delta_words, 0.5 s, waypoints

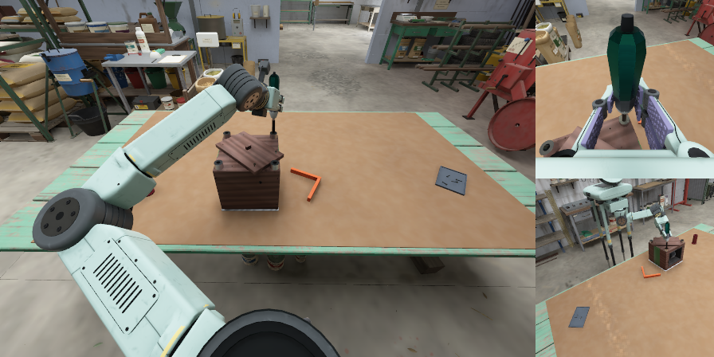R 20 263 634, 31 47 83, 94 -1 -35, 28. Base. Head 0 43. Camera 575, 0 68 73, 100 0 0

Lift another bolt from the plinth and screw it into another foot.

R down 8 away 1 tipnear 1 close 28 B500500500
